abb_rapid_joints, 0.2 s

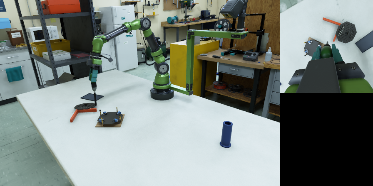R joints 29 16 18 93 -17 62 -19, 470 -102 227, 33 1 -95, -17 -98 -6, 37. Camera 946 965 590, -56 -73 -38, -77 63 -6
MoveAbsJ [29.3,16.2,18.1,93.2,-17.4,61.9,-18.9], vmax, fine, tool0;
g_MoveTo 36.7;

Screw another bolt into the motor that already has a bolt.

MoveAbsJ [25.4,11.7,19.7,97.8,-19.1,61.3,-16.4], vmax, fine, tool0;
g_MoveTo 0.0;
